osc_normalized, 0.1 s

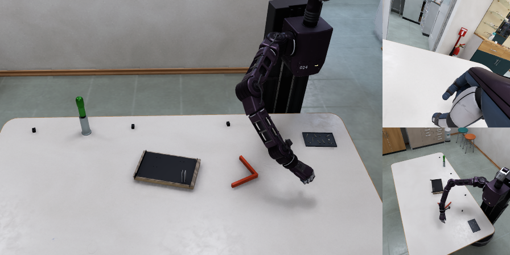R 535 -166 69, -9 31 -95, 73 66 14, 14, tips 13 20 105, 13 58 105, 5 36 62, -9 34 55, -18 33 50. Base. Camera 1494 -907 1328, -73 19 -66, 24 97 1

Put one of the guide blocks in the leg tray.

[-0.071, 0.057, -0.009, -0.001, 0.021, 0.106, 0.65, 0.001, 0.008, 0.000, 0.000, 0.000, 0.000, 0.000, 0.000, 0.000, 0.000, 0.000, 0.000, 0.000, 0.000, 0.000, 0.000, 0.000, 0.000]
